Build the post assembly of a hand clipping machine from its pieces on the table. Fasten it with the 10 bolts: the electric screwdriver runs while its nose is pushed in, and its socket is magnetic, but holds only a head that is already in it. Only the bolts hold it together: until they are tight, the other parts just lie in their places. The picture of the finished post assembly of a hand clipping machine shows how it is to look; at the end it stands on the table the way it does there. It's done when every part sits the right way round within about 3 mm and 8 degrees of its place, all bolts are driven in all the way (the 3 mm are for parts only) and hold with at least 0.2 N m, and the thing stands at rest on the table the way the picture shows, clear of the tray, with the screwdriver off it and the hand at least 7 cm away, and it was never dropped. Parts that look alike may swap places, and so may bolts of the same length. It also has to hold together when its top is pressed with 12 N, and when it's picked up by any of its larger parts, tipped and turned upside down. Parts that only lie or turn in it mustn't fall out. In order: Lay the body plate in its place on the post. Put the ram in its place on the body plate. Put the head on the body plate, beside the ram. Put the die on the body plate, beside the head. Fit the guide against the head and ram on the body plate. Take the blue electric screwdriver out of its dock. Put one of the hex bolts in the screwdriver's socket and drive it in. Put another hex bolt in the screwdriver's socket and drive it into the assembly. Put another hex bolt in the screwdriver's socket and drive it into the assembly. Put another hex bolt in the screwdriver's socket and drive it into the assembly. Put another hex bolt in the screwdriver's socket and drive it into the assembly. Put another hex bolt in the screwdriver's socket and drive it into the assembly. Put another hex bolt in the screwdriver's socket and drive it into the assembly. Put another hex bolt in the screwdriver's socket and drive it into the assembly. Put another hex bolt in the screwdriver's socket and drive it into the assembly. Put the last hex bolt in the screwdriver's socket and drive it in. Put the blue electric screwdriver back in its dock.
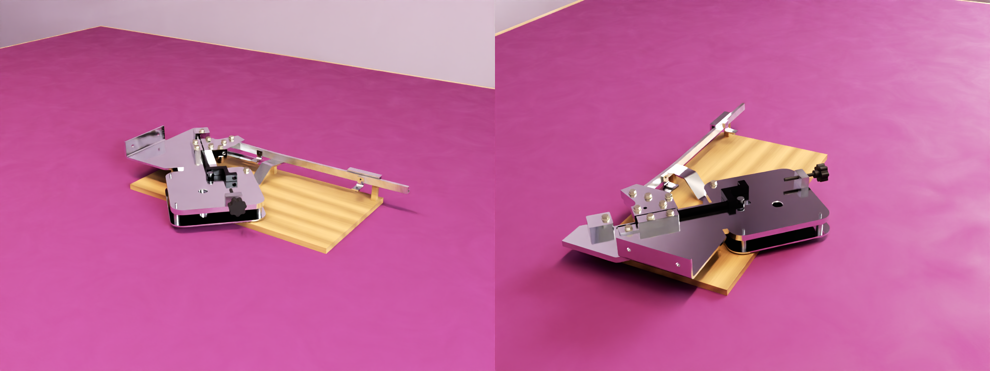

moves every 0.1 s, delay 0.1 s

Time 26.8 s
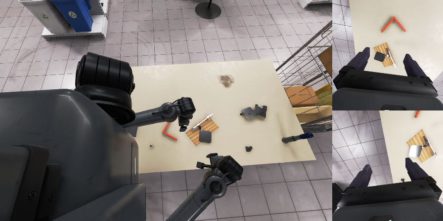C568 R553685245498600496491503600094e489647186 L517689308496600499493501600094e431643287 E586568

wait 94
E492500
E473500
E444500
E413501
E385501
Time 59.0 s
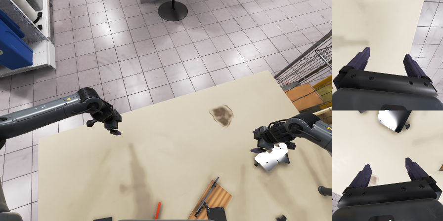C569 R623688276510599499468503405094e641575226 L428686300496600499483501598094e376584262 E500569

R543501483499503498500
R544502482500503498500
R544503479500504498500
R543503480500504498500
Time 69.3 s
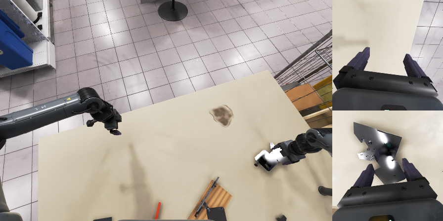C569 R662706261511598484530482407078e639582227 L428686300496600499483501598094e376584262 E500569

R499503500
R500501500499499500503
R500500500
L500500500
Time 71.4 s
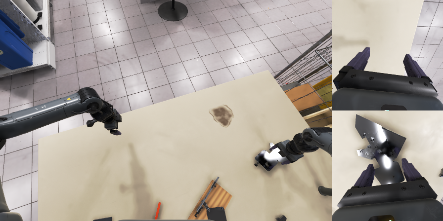C569 R661708261510598483537481409076e638584229 L428686300496600499483501598094e376584262 E500569

R501514497
R501515496
R501513496
R501509498
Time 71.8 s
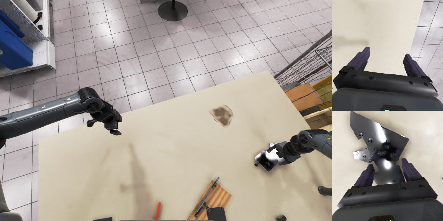C569 R662714260510598483537481409076e637587231 L428686300496600499483501598094e376584262 E500569

R501505499
hold
hold
R500500500500501500460
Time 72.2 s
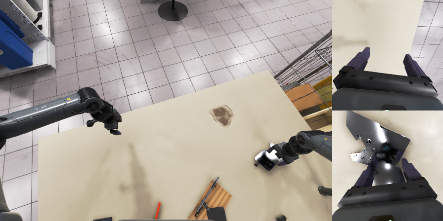C569 R662716259510598483538481409076e636589232 L428686300496600499483501598094e376584262 E500569

R500501500500501500460
R500501500500500500460
hold
R500500500500499500490
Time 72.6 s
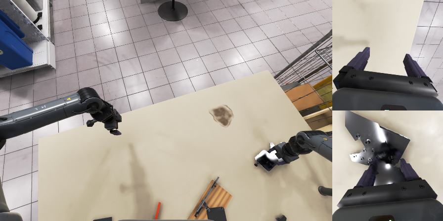C569 R662716259510598483537480409067e636589232 L428686300496600499483501598094e376584262 E500569

R500500500500500500490
R501500501500500500490
hold
hold
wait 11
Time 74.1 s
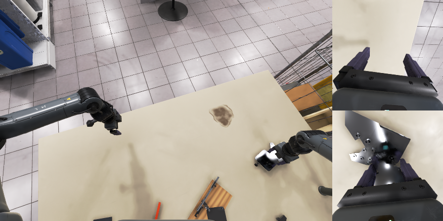C569 R662716259510598482538480410067e636589232 L428686300496600499483501598094e376584262 E500569

hold
hold
hold
hold
hold
hold
hold
hold
R501500501501501499500
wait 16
R501498501
R501494501 L501499500500501500500
R501487501 L502498500500503500500
R501475501 L503496500500506500500
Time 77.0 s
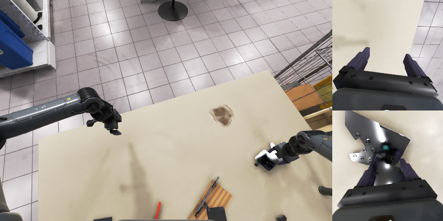C569 R662715259510598483537480409067e636589232 L428686300496600499483501599094e377583262 E500569

R502467500 L505495500500508500495
R502465499 L506494500500510500500
R497466500501501501500 L507493499500512500491
R486467504502503503500 L508491499500515500500
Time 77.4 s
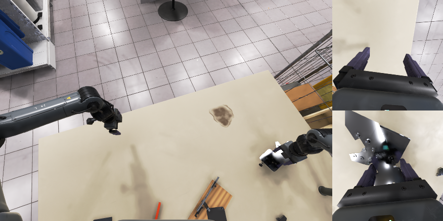C569 R662703259511598483537480409067e640580225 L429684300496600499495501600094e377582263 E500569

R475472507504505505500 L508489500500517500495
R464483510507507507500 L508489500500517500500
R456492511509510509500 L508489499500518500496
R451496511509511510500 L507489500500518500500
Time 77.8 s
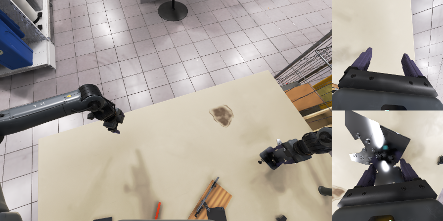C569 R652693261503599489531489406067e643573217 L433679300496600500519501598082e378580264 E500569

R450496512508511511500 L508489501500518500496
R450496513508510511500 L509489500500518500500
R451495513508510511500 L509488500500518500496e505490506
R451495513508510512500 L508488500500518500500
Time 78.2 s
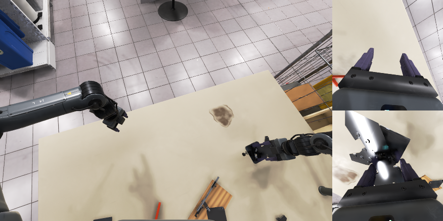C569 R631692266487599503515505401067e644571213 L437674300496600502546500589074e379578266 E500569

R451495513508511512500 L508488500500518500496
R451493513507511512500 L507489499500518500500
R451492511506510513500 L508488500500518500496
R451494512507510513500 L508488500500518500500e506487507
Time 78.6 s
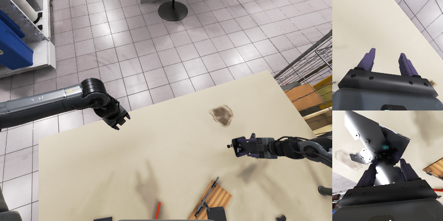C569 R610691270472595516497516401067e644571211 L441670300496600503569500573066e381574268 E500569

R451497512506510513500e499507506 L508488500500518500496e507481508
R449497513506509514500 L507489500500519501500
R448496517506509514500 L507489500500518500496
R450496514505509514500 L508490499500518500500
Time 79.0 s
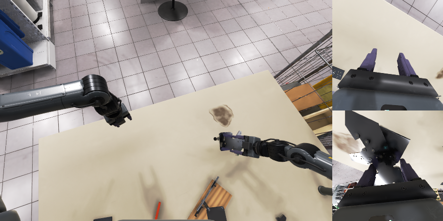C569 R588690275457585530478522405067e643574214 L444664300497600504586501551058e383568271 E500569

R451494513505509515500e495515518 L508488500500518500496
R451493512505508515500 L509488499500518500500e507485506
R451492514505508515500e492521518 L509488498500518500496e509478506
R450494511504508515500 L509487501500518500500
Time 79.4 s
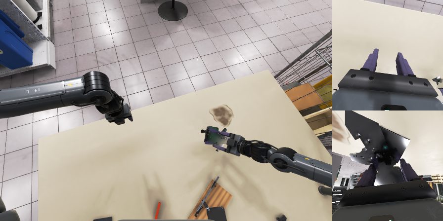C569 R567689281445573541461521411067e641581223 L448660299498600504597501525050e385564272 E500569

R450495510504507515500 L508489498499518500496
R452492512504507516500 L509487500500518500500
R454494514504506516500 L508489501500518500497
R453495513504506516500 L509489500500518500500e507488504
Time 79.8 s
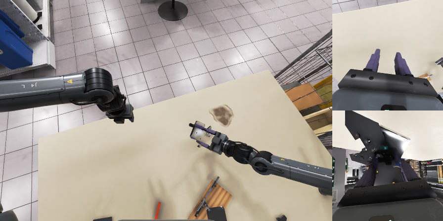C569 R543687286435554553445513418067e634596231 L453652299499600505600501494039e389557275 E500569

R451495512503506516500 L509489500500518500496e509483504
R449493511503505517500 L508489501500518500500
R450492510503505517500 L506489500499518500496
R450490509503504517500e467536510 L507488500500518500500
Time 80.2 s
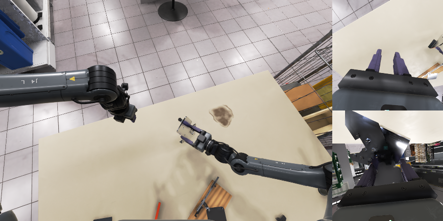C569 R524687290429538559437503422067e625608236 L457649298500600505595501470035e392552276 E500569

R451491510503504517500 L507489500500517500497
R454492512503503516500 L506490500500515500500
R457494511503503515500 L505491500500512500500
R462494508502502514500e463527502 L505493500500510500500
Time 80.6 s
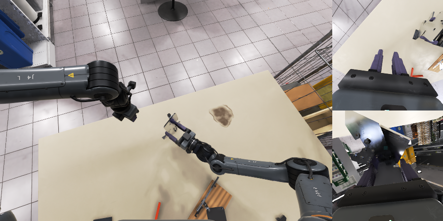C569 R503684294426518564433489426067e610623239 L460644298501600504585501447028e394549276 E500569

R469495505502501512500 L503496500500508500500
R480495504502501508500 L502497500500505500500
R488497502501501504500 L502498501500503500503
hold
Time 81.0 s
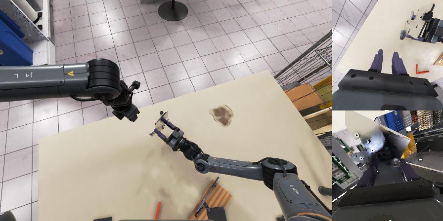C569 R489683297425503566434479427067e597632239 L461642297502600504577501437028e395547276 E500569

hold
R500498501
L500500500500500500495
hold
hold
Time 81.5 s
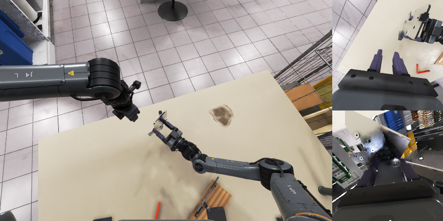C569 R488683297426503567434478428067e595633239 L462642298502600504577501436031e395547277 E500569

L500500500500500500505
R500499501501500501500
hold
R500498500
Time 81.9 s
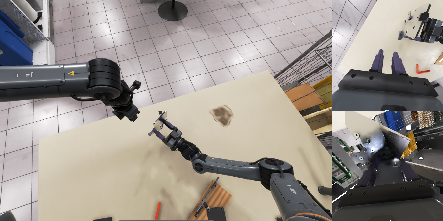C569 R488683297426502567435478428067e595633239 L462642297502600504577501436026e395547277 E500569

R500498500501500500500
hold
hold
L501500501
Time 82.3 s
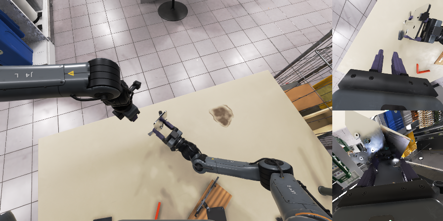C569 R488683297426502567434478428067e595633239 L462642297502600504577501436026e395547277 E500569

L505501501
L512502500
L522504500e520500510
L531507500
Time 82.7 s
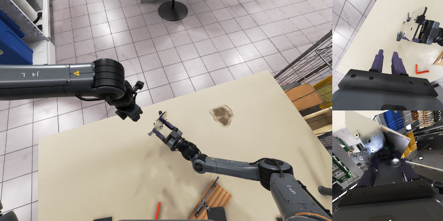C569 R488683297426502567434478428067e595633239 L465642297502600504577501436026e397547278 E500569

L537509500
L539509499
L536508500
L531507501
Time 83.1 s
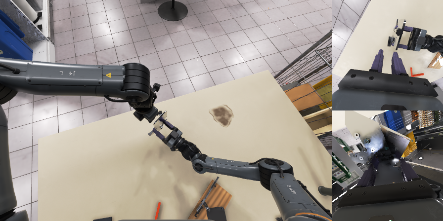C569 R488683297426502567434478428066e595633239 L481646297501600504577501436026e411549284 E500569

L521504502
L511502501
L504501501
hold
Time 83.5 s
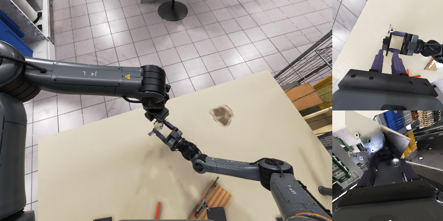C569 R488683297426502567434478428066e595633239 L489648297501600504577501436026e421552287 E500569

hold
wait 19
L500500500500500500503
L500504500499500499500
L500509501498500498495
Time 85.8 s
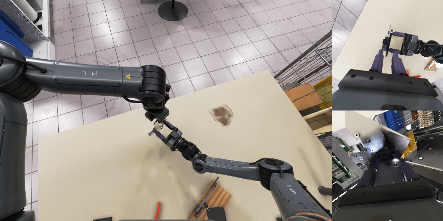C569 R488683297426502567434478428066e595633239 L489648298502600504577501436026e421552287 E500569

L500515501497500498500e497508501
L500520501497500497494
L500520501498501497500
L500516500
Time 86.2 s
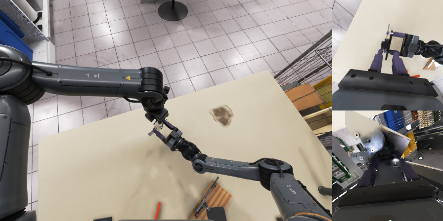C569 R488683297426502567434478428066e595633239 L489654298505600500576496436029e420556287 E500569

L501510500499500499500
L501506500
hold
hold
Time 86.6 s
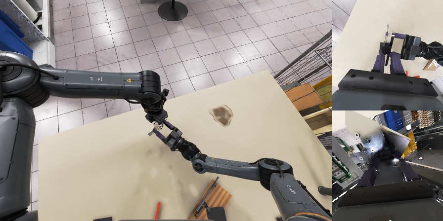C569 R488683297426502567434478428066e595633239 L490659298507600498576494435020e419560288 E500569

L500500500
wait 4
L500499500500500500480
hold
L500500501
hold
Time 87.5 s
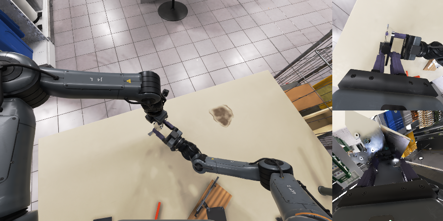C569 R488683297426502567434478428066e595633239 L489660298507600498576494435020e419560288 E500569

hold
hold
hold
hold
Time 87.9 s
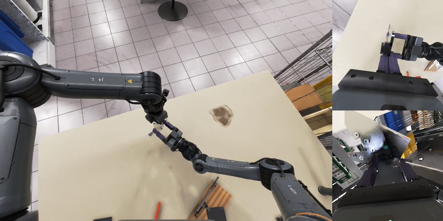C569 R488683297425504567434478428066e596633239 L489660298505600499576495435005e420560288 E500569

hold
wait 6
R499498501501500501514
R499498501501500501509
hold
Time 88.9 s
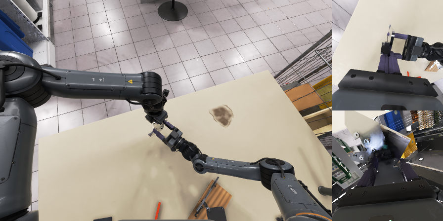C569 R488683297426504567434478428066e596633239 L489660298505600500576496435005e420559288 E500569

R499498502
hold
hold
hold
hold
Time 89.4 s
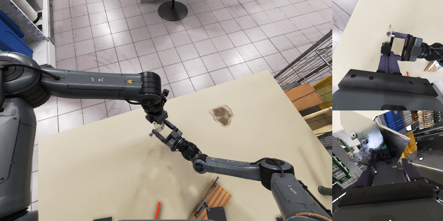C569 R488683297426503567434478428075e596633239 L489660298506600500576495435005e420560288 E500569

R502499500
R507499496
R515499489
R525499479
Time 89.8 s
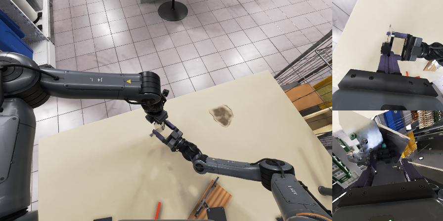C569 R489683296425503567435478428075e596633238 L490660298508600499576493435005e419560287 E500569

R532499472e525491486
R533501469
R528501475
R519502483
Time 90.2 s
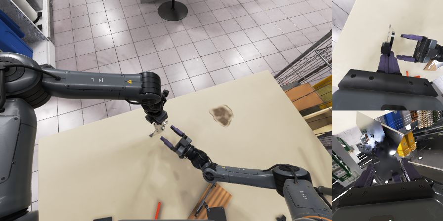C569 R501682286426502567434478428075e606629233 L489660297506600498576494435005e420560288 E500569

R510501492
R504501497
hold
hold
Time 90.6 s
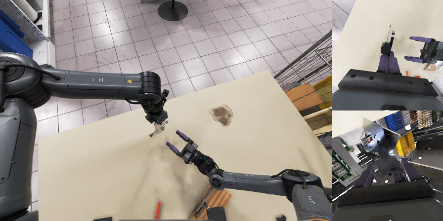C569 R507683280426502567435479428075e611627229 L489660298507600498576494435005e420560288 E500569

hold
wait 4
L500497500500498500500
R500500501501500499500 L500497500500492500500
R500499501502500498500 L501498500500484501500
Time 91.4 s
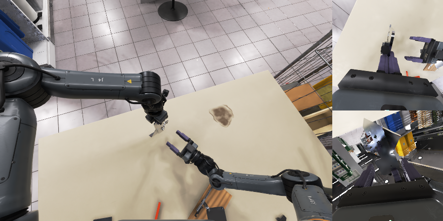C569 R507683281426502567434479428075e611628229 L489660298506600498577494436005e420560288 E500569

R501499500502500498500 L501498501499474501500
R501500500502500497500 L501498501498467501500
R501500500503500496500 L499498500498463502500e496506499
R500500500504500496500e500499503 L500498500499462502500
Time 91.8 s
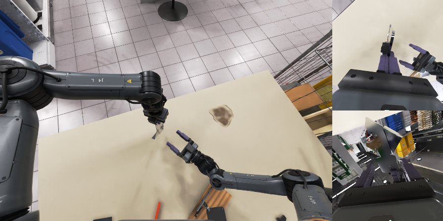C569 R507683281426503567434483427075e611627230 L489660298505600499595495468005e419563288 E500569

R500499499504500496500 L500497500499462502500
R501499501504501496500 L500496501498462501500e498498500
R501501500504501495500e501500501 L499499500498462502500
R501500499504500495500 L500497500499462502500e499502500
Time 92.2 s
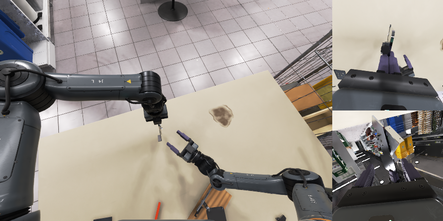C569 R508684281426504567433492427075e610627230 L488662299502600498597498526005e418566287 E500569

R501500500503500495500e505501502 L500499499498462502500e500495500
R501498501504500496500 L500496502498462501500e501491500
R500499500504500496500e503501502 L498499501498461502500
R500498499504500496500 L500496501499462502500e499502500
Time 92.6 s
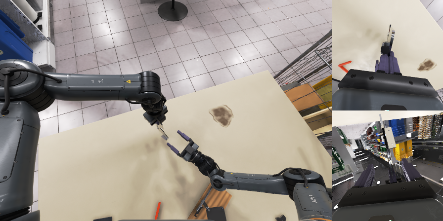C569 R508684281427505568432501427075e611626231 L487662298501600496566502575005e418566287 E500569

R501500500503500495500e504501501 L500499499498462503500e502495500
R501499500503500495500 L501496501498462502500
R501501501504500495500 L499499500498462502500e498503500
R501498500504500496500 L500496500498462502500e500497500
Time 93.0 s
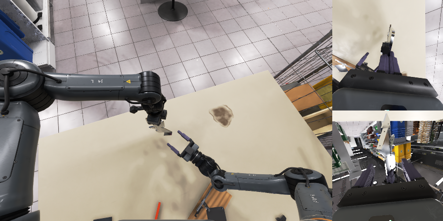C569 R509682280427507568432510427075e613625231 L486660298500600494514506599005e418565287 E500569

R501499500504500496500e501500502 L500498501498462502500e502494500
R500500500503500496500 L501499501498462502500
R500499500503500496500 L500498500498462503500
R500498501503500497500 L500496501498467502500e501496500
